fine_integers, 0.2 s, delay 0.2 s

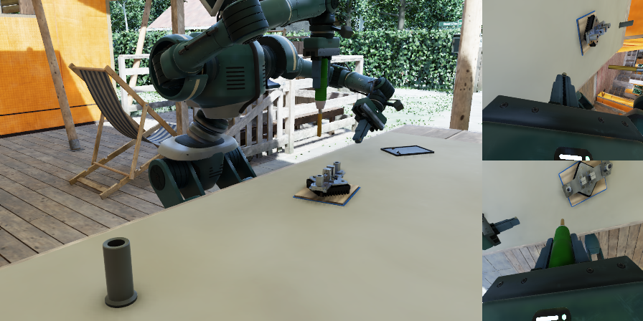R 350 41 264, 1 0 -100, 0 -100 0, 32. L 382 217 85, 3 -76 -65, -37 -61 70, 3. Base. Camera 1005 -1003 379, -65 71 -26, 74 67 -1
35048,4126,26378,31369,29,141,3156,38151,21742,8526,22510,-4179,2282,276,0,0,0

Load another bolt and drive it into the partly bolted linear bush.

35089,4103,26489,31375,17,143,0,36913,13809,8626,18257,-9698,6677,0,3,3,1
